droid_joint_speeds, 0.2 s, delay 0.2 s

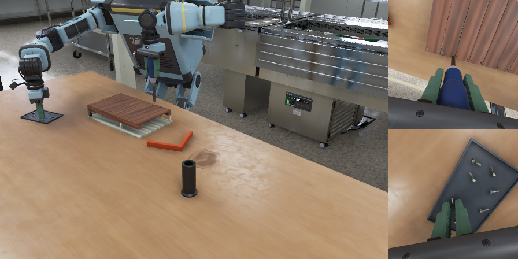R joints 101 25 -80 62 75 -85 -96, 632 -212 22, 0 0 -100, -74 -67 0, 9. L joints 135 50 -100 123 -80 87 59, 421 210 197, 0 1 -100, -21 -98 -1, 34. Torso joints 383. Base. Camera 1590 935 619, -81 -38 -44, -42 91 0

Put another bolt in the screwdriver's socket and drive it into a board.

[0.00, 0.00, 0.00, 0.00, 0.00, 0.00, 0.00, 0.91, -0.04, 0.02, -0.02, 0.02, -0.05, -0.03, 0.00, 0.82, 0.000, 0.000, 0.000, 0.00]
